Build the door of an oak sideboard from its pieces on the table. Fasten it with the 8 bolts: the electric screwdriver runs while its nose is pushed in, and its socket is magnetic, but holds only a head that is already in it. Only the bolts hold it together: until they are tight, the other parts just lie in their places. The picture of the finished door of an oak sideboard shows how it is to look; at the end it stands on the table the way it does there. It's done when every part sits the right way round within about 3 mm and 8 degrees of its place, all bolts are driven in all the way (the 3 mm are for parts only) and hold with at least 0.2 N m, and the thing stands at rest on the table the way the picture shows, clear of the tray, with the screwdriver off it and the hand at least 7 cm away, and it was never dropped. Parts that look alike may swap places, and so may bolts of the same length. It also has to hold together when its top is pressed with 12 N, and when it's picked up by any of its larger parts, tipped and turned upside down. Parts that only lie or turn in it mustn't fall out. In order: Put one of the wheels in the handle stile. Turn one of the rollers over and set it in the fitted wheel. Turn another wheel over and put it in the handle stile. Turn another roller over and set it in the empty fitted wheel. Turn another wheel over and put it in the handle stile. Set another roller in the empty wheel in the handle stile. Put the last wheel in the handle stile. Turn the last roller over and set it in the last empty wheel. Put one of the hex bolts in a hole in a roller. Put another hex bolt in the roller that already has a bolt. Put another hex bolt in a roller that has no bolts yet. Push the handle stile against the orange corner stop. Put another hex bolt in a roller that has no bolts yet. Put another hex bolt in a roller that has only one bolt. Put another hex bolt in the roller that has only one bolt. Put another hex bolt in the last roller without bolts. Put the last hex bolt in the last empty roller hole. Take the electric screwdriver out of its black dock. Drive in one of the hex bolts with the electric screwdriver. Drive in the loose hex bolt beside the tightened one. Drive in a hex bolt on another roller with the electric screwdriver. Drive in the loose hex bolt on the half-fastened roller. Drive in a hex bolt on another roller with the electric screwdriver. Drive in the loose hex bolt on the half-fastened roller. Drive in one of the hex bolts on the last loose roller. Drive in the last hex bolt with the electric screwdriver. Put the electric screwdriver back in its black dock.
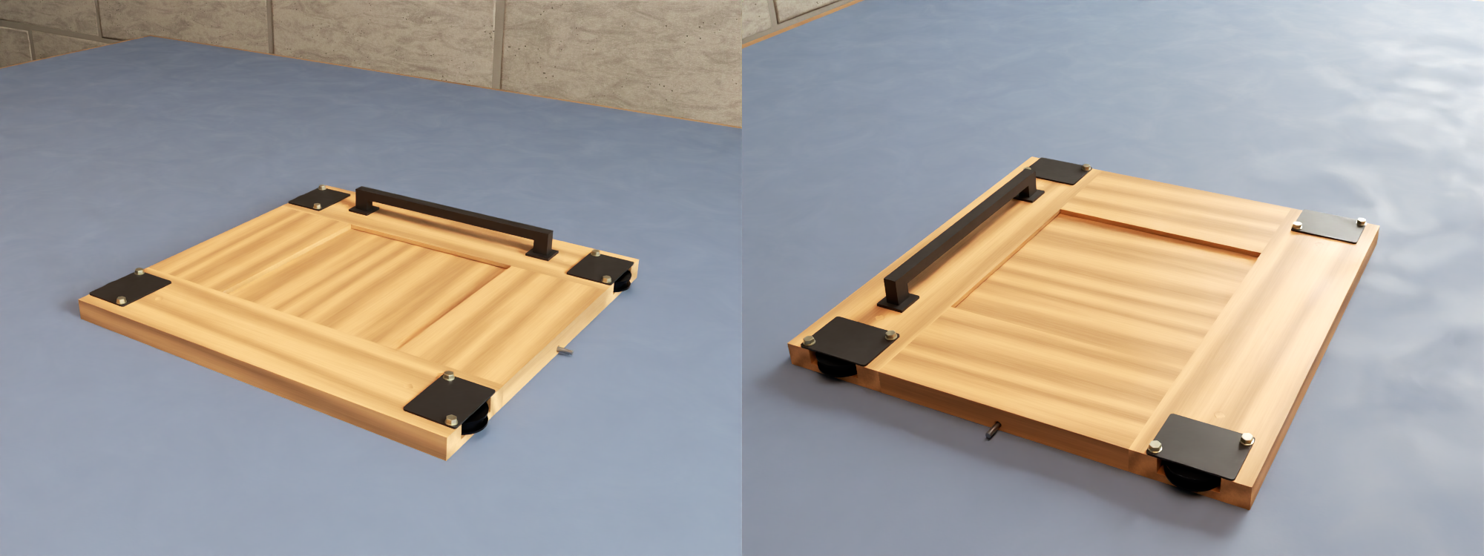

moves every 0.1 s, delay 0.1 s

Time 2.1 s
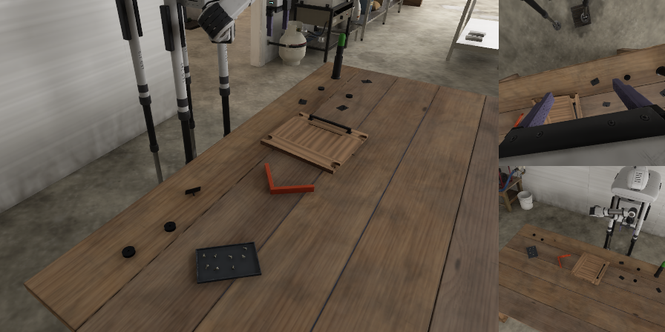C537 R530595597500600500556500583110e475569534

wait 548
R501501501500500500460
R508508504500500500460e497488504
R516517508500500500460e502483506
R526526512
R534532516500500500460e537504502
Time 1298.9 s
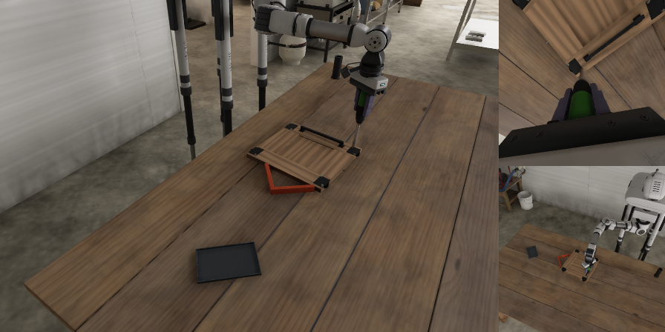C537 R593630494500600500455501590032e518571546

R499505501
hold
R500504501
R500505501
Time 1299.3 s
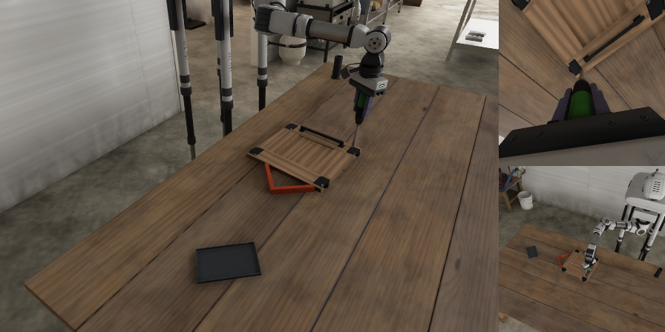C537 R593630494500600500455500590032e518571546

hold
hold
R500505500
hold
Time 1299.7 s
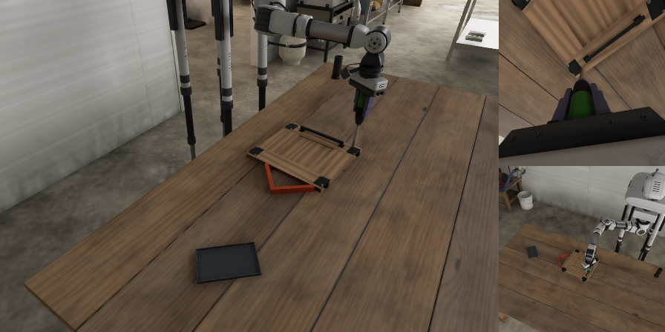C537 R593631494500600500455500589032e518571546

R500505501
R500505501
R500506501
hold
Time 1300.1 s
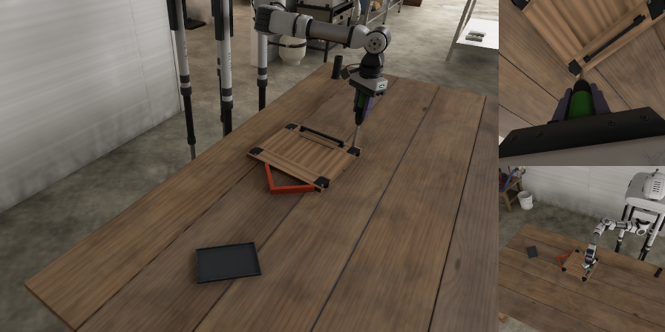C537 R593631494500600500455500589032e518571546

hold
hold
hold
hold
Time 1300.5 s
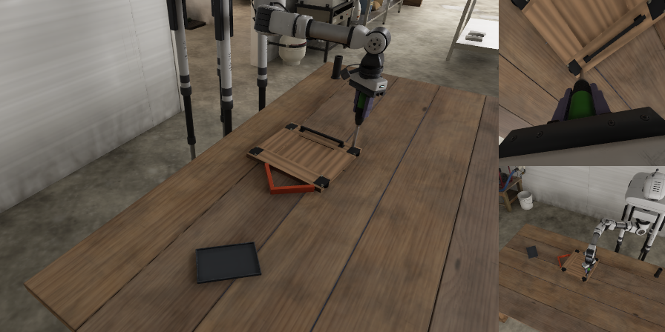C537 R593631494500600500455500589032e518571546

R500506500
hold
hold
hold
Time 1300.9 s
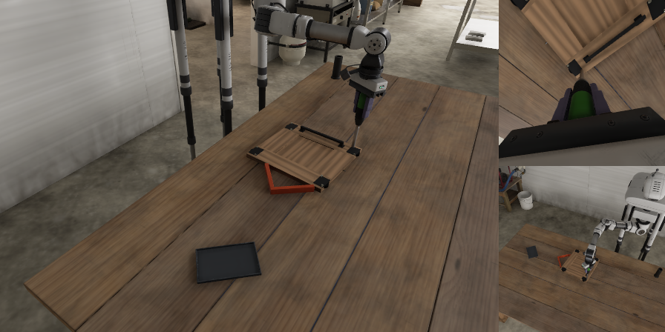C537 R593631494500600500455500590032e518571545

hold
hold
R500506501
hold
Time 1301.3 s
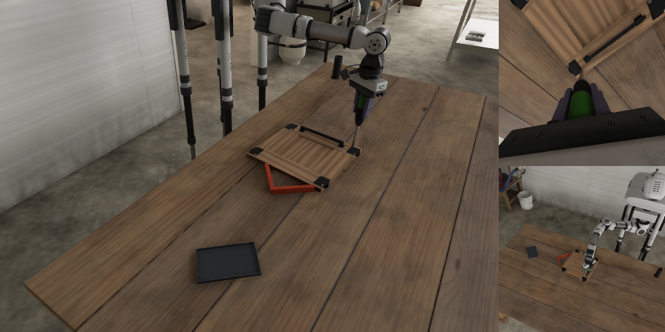C537 R593631494500600500455500589032e518571545

hold
hold
hold
hold
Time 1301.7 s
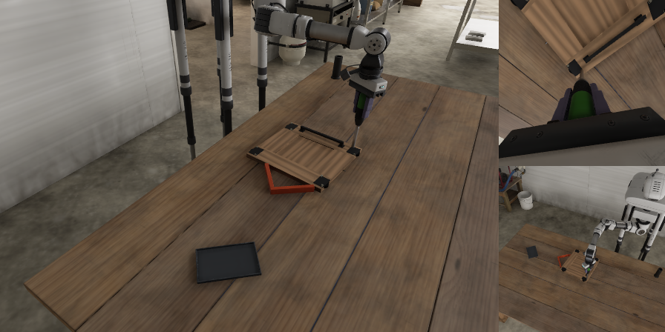C537 R593631494500600500455500589032e518571545

Re502490503
hold
hold
hold
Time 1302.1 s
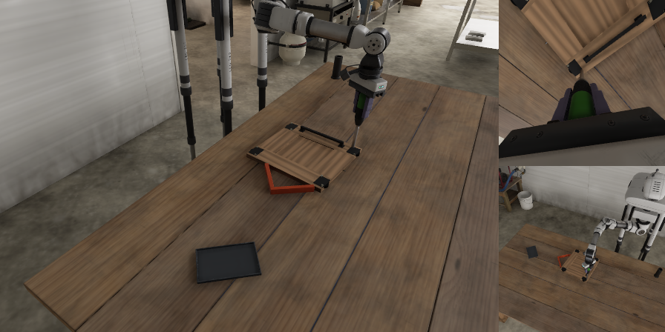C537 R593631494500600500455500589032e519568546

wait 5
R500505500
R500502500
R499500501501500499500
R498500501501500498500
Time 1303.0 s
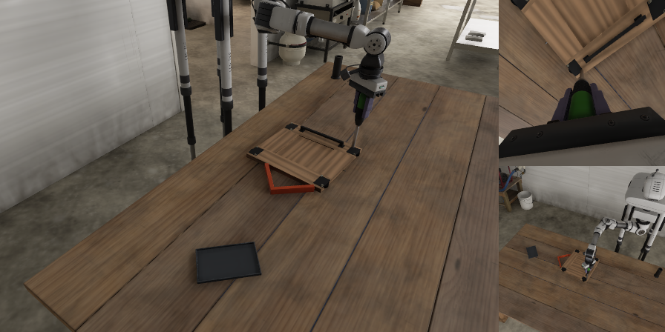C537 R593631494500600500455500589032e519568546

R495501500502500495500
R490502499502500491500
R485503499502500486500
R481504498503500483500
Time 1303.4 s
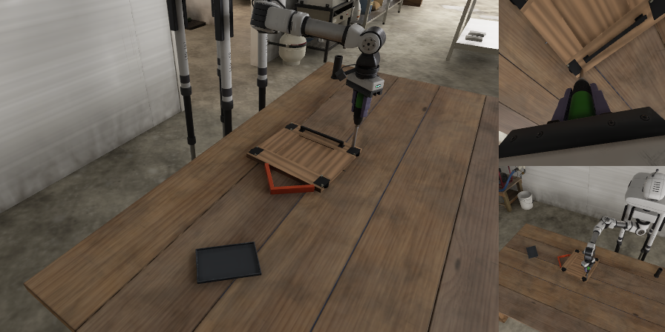C537 R590631494509600501455503589032e509570547

R481505498503500483500
R483505499503500485500
R486504500502500487500
R489504500502500491500
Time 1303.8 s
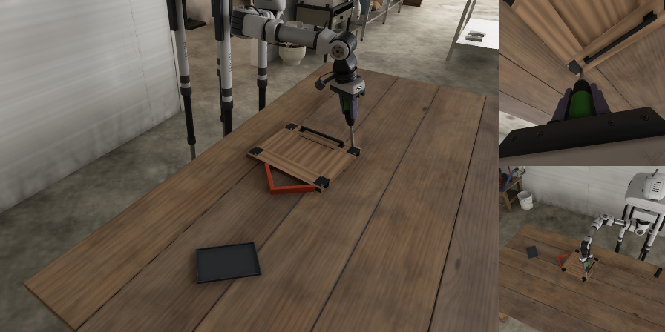C537 R582632493532595503457511590032e493577550

R493503500502500494500
R497499500
R499496501
R500495501501499500500
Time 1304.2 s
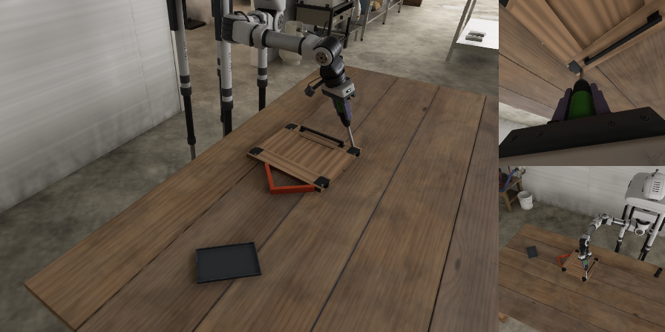C537 R580632493539592504459513590032e490579551

hold
R499499500
hold
hold
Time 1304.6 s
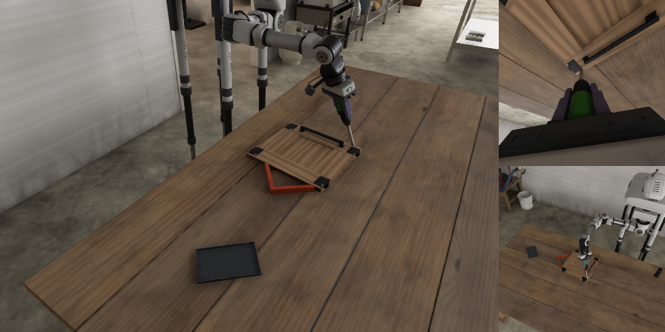C537 R580632493539592505458513590032e490579551

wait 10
R500494500
R499487500499498501500
R494481502498492506500
R487481505498485511500
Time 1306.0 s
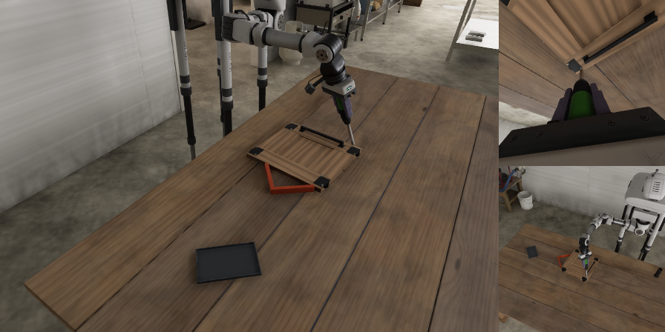C537 R579629493538593505456513589032e491576551

R482485506496479516500
R479491506494476518500
R480495506493477517500
R483498505494481514500
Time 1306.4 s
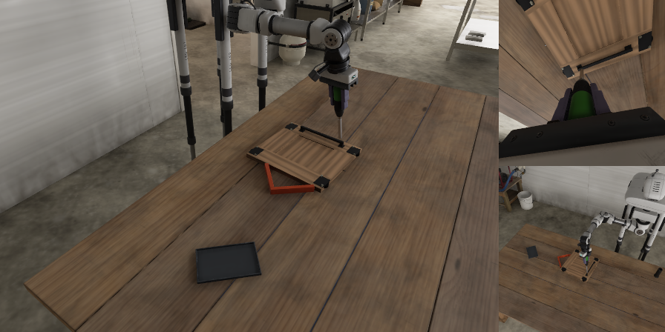C537 R572623496514599507430505571032e495568551

R487500503495486510500
R492500502497490507500
R495500501498495504500
hold
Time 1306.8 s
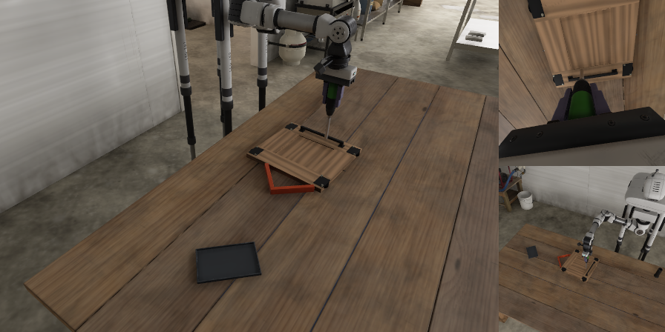C537 R567623497500600502418499557032e496565552

hold
hold
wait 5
B501498500
B503493500
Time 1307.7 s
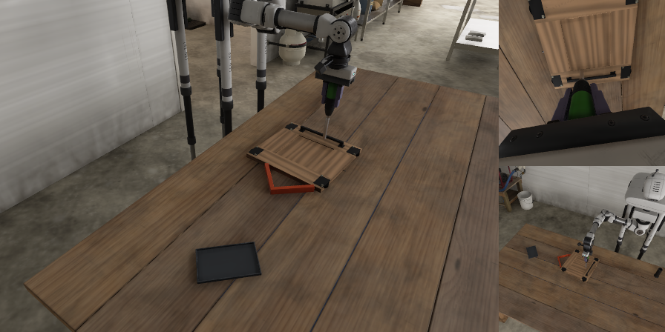C537 R567624497499600502417499556032e496565551

B506485500
B508478500
B511471500
B513467500
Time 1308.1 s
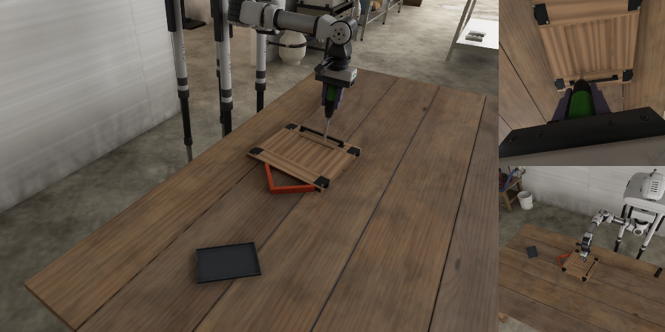C537 R565624490499600502417499556032e494565543

B515462500
B515460500
B516458500
B516457500
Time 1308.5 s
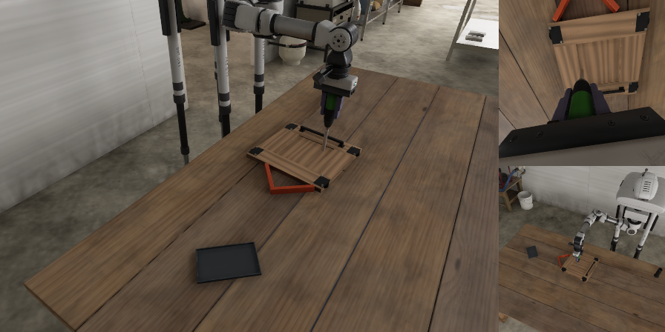C537 R562624474499600502417499556032e490565526

B516458500
B516460500
B514464500
B512468500
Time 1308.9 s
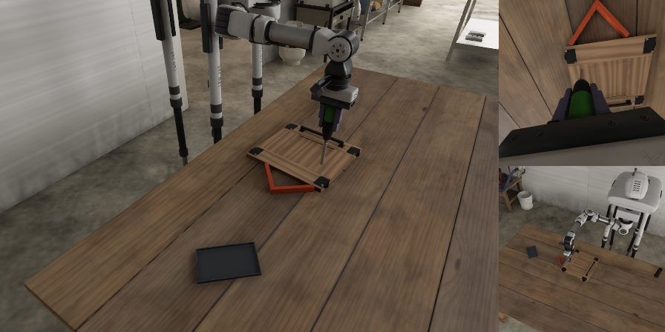C537 R558624456499600502417499556032e486565509

B510473500
B508479500
B506486500
hold
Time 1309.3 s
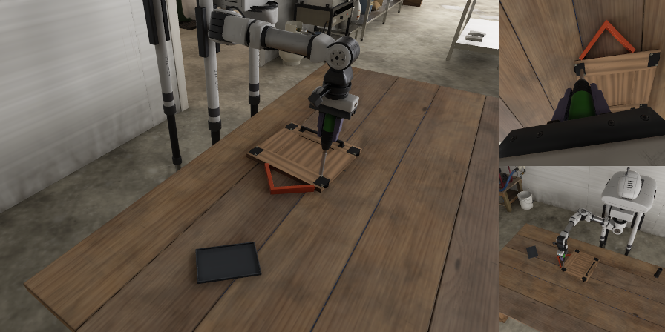C537 R555624445499600502417499556032e484565499

hold
hold
hold
hold
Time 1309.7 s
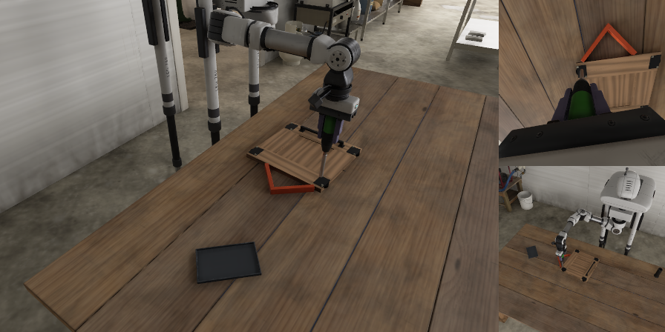C537 R555624444499600502417499556032e484565499

hold
hold
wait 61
R500501498
R502505494499500500500
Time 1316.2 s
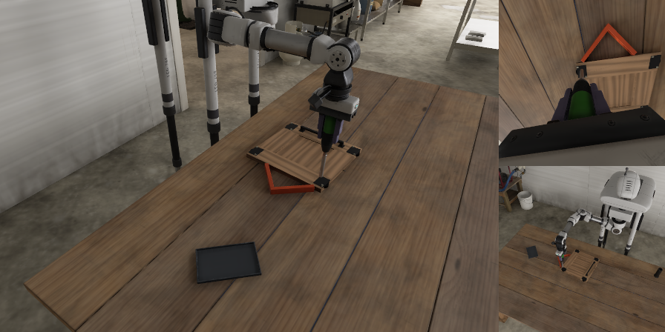C537 R555624444499600502417499556032e484565499

R503508492
R503509494
R502508497499500499500
R500506499
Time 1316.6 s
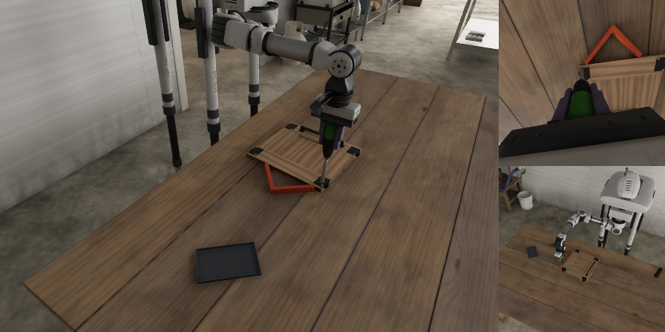C537 R556628441500600500417500556032e485567498

R499504500
R500502500
hold
hold
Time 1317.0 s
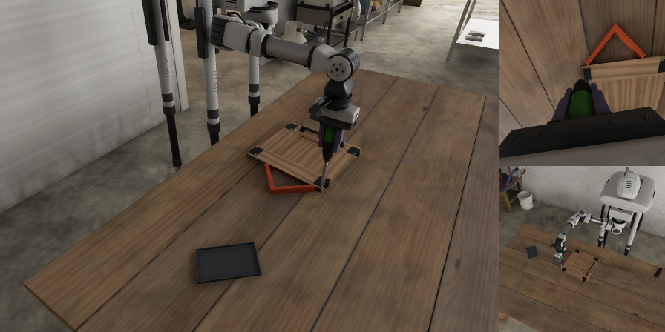C537 R556629441500600500417500556032e485568498

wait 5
R500500500
R500502500
R500504500
R500506500
hold
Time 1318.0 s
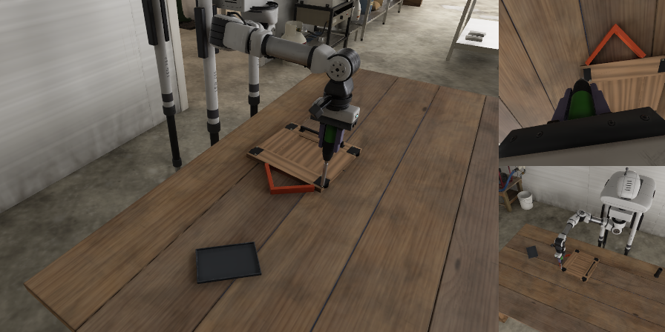C537 R556629441500600500417500556032e485568498

hold
R500504500
R500504500
hold
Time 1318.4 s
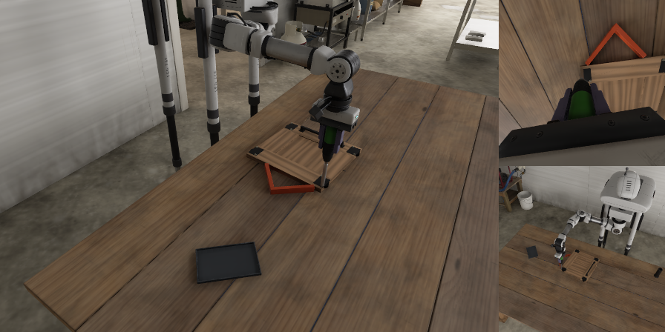C537 R556630441500600500417500556032e485568498

R500505500
hold
hold
R500505500
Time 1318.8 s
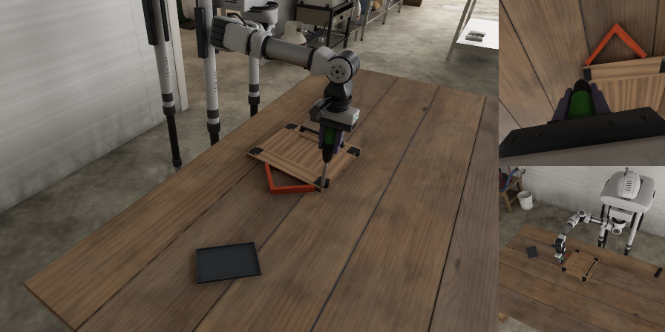C537 R556630441500600500417500556032e485568497

hold
hold
hold
R500505499
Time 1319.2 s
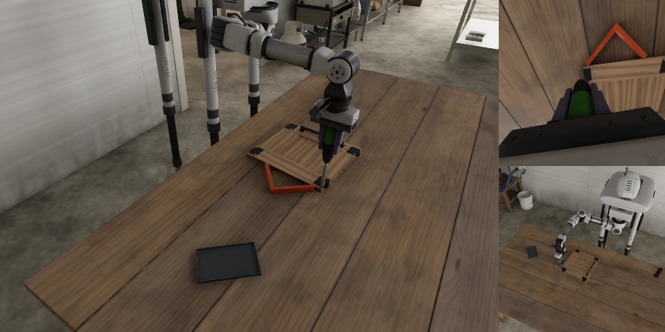C537 R556631441500600500417500556032e485569497

hold
R500505500
R500505500
hold
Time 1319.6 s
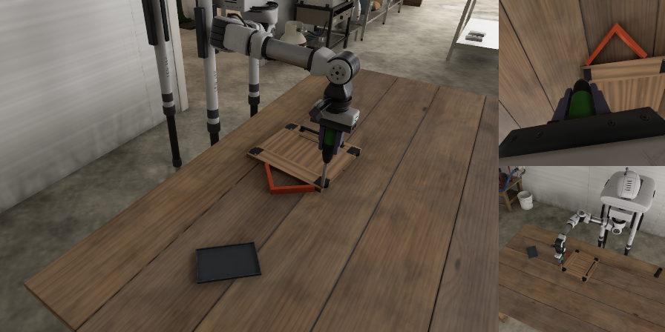C537 R556631441500600500417500556032e485569497

hold
R500505500
hold
R500505500
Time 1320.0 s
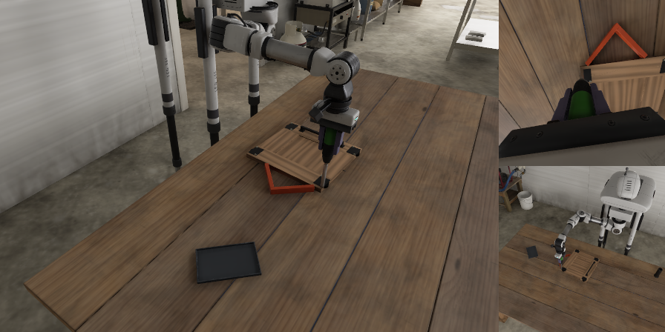C537 R556631441500600500417500556032e485569497

hold
hold
R500505500
hold
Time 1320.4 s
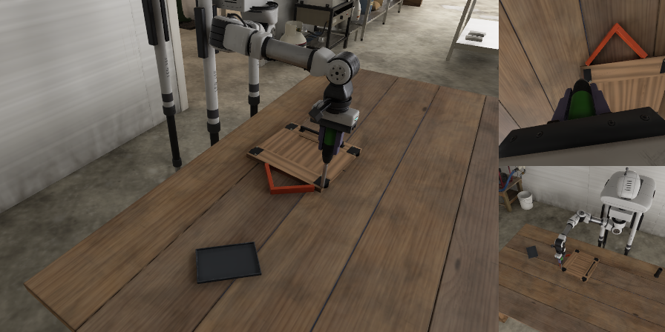C537 R556631441500600500417500556032e485569497

hold
R500505499
hold
R500505500
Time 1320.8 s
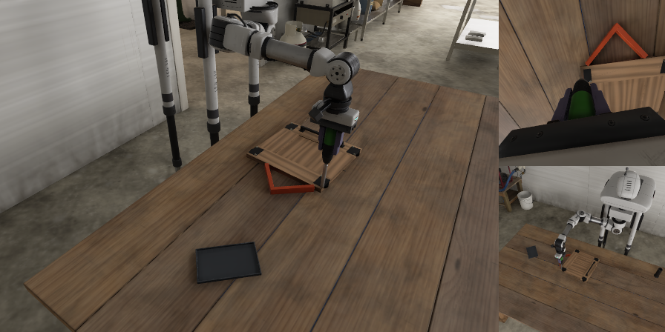C537 R556631441500600500417500556032e485569497

R500505500
hold
hold
hold
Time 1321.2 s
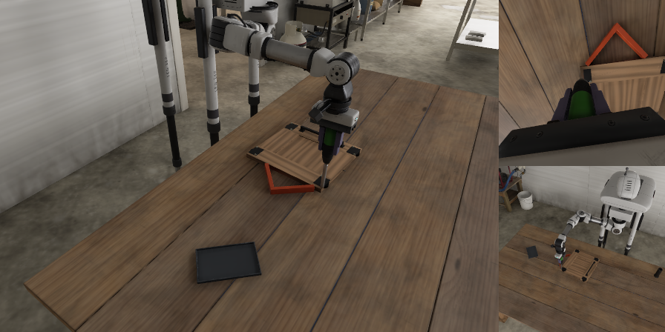C537 R556631441500600500417500556032e485569497

Re504486503
hold
hold
hold
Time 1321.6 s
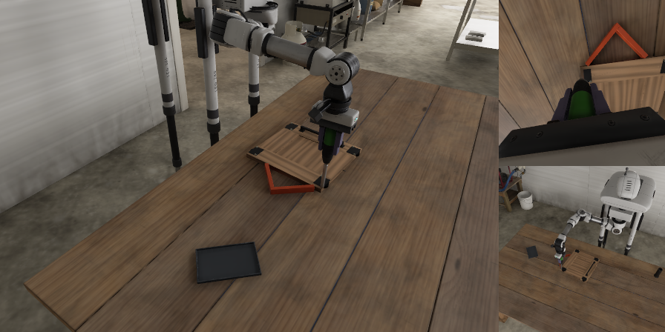C537 R556631441500600500417500557032e486565498

hold
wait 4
R500503500
R500501500
R500500501499500500500
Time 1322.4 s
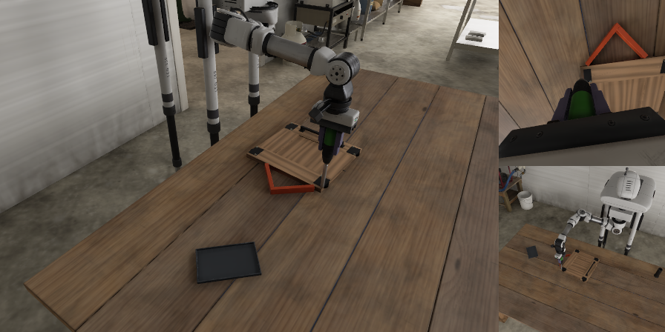C537 R556631441500600500417500556032e486565498

R500500504497500501500
R501501509493501501500e490495505
R501503514489501502500e484498506
R501504517486501502500e481501506
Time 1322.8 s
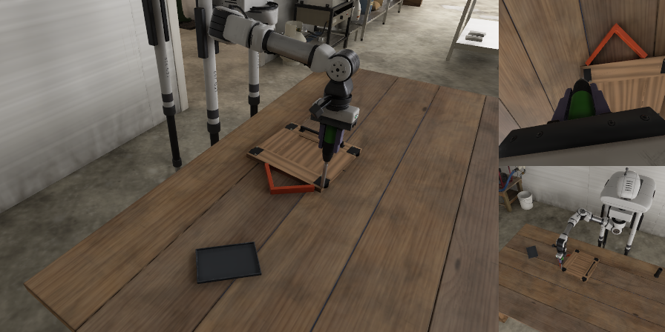C537 R556631444499600492418503557032e482563500

R502505518484500502500e483502505
R502505517485500502500e488500505
R502506515487499502500e492502503
R501505511490499502500e494507501
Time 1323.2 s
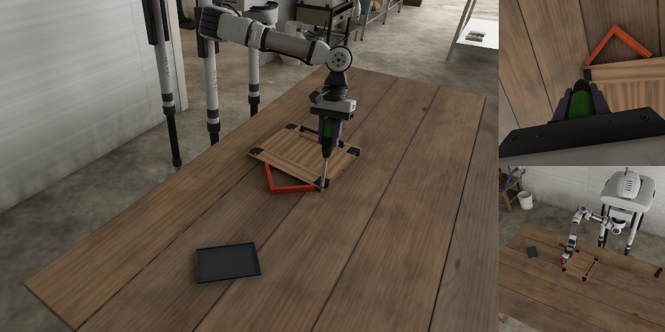C537 R557632451496595470418514555032e477563503

R500504508493500501500
R500501504e497506499
R499497501499500500500
hold
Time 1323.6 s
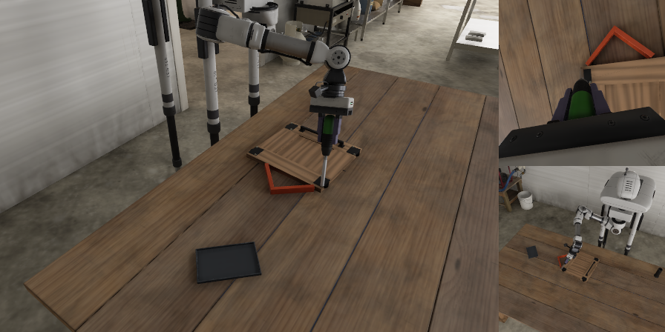C537 R558633454495592462417517553032e475565502

R500497500500500501500
hold
hold
hold
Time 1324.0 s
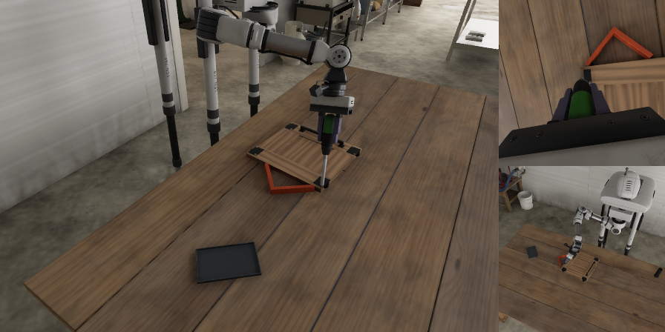C537 R558632454494592462417516553032e476564502

hold
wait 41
R500497501
R500491501
R499485499503502499500
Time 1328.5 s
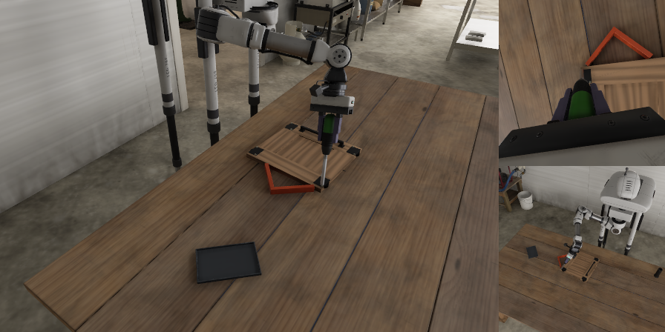C537 R558631454494592462417516553032e476564503

R497483495508506498500
R496484492514510497500
R496488490517512496500
R496491490518512495500
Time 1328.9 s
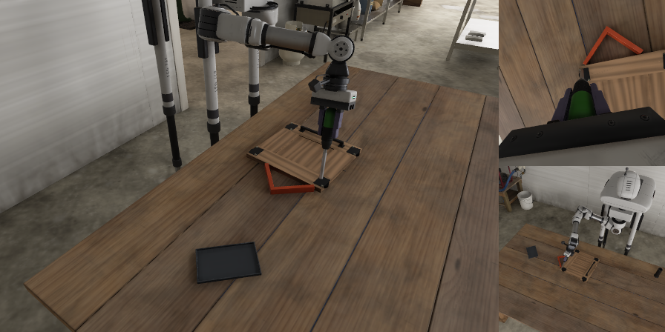C537 R556625451494598479425509565032e478564502

R497495491516510495500
R497497492512508496500
R498498494508505497500
R499499496505503498500
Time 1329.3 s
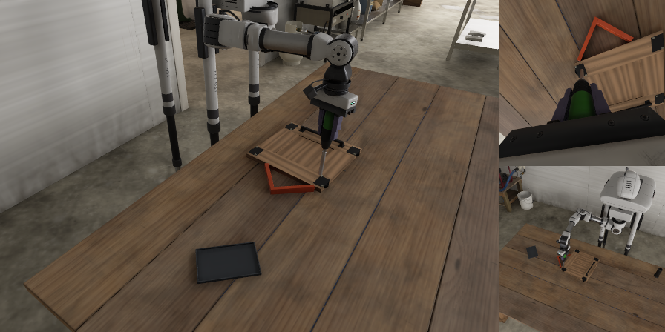C537 R555623448499600498433501575032e481568499

R499499498
hold
hold
hold
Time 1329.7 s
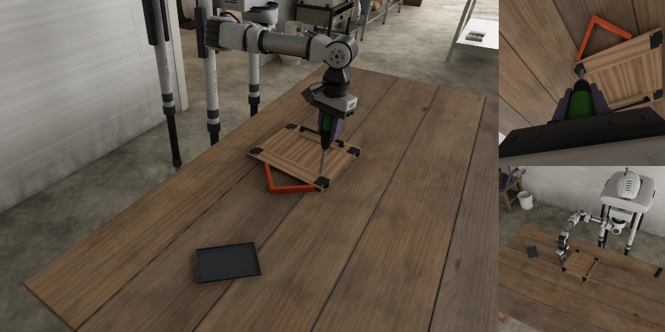C537 R555623447500600500434500575032e481569499

hold
hold
R500499500501500500500
hold
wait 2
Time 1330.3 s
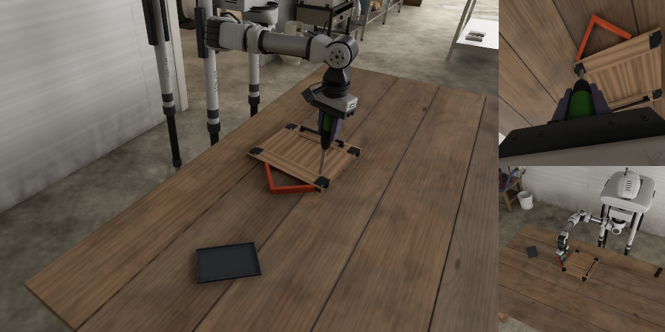C537 R555623447500600501434499575032e481569499

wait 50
R502501505
R505504512
R507508515
R506510512
R503510507
